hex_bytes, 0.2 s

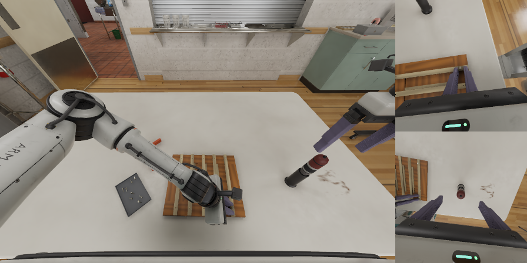R 413 312 221, 0 100 0, 100 0 0, 114. L 120 559 116, 48 87 -1, -2 0 -100, 18. Base. Head 0 48. Camera 587, 0 74 67, 100 0 0

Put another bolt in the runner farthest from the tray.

8008008008008008001C9800800800800800800D5F800800800800800
